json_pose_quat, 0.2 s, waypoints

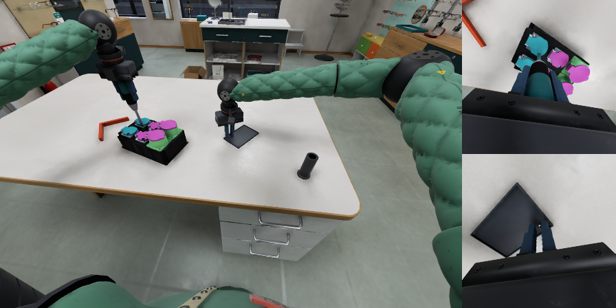R 742 90 25, 0 0 -100, -43 90 0, 11. L 693 462 212, 0 1 -100, 0 -100 -1, 36. Base. Camera 142 13 521, 69 8 -72, 12 -99 0
{"right": {"position": [0.742, 0.090, 0.025], "rotation": [0.001, 0.221, -0.975, 0.002], "gripper": 0.011}, "left": {"position": [0.693, 0.462, 0.212], "rotation": [0.003, -1.000, 0.001, -0.002], "gripper": 0.036}, "base": [0.000, 0.000, 0.000]}

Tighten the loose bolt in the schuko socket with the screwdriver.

{"left": {"position": [0.693, 0.462, 0.207], "rotation": [0.002, -1.000, 0.003, -0.001], "gripper": 0.029}}
